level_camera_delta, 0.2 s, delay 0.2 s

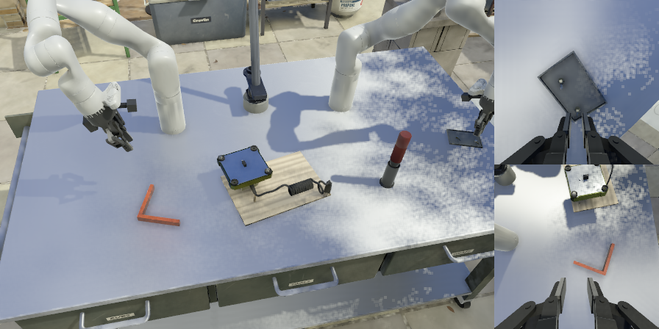R -342 823 838, 34 94 7, 20 1 -98, 31. L 821 997 1075, 5 100 -5, 70 0 72, 16. Camera 1064, 0 74 67, 100 0 0

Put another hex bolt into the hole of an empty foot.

R500500500 L501528502500500500501
